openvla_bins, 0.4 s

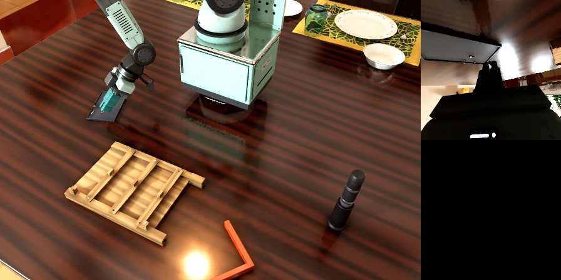R -335 -107 1179, -59 74 34, 44 64 -63, 6. Camera 813, 0 -70 -71

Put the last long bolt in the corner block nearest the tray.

125 137 89 141 181 132 0
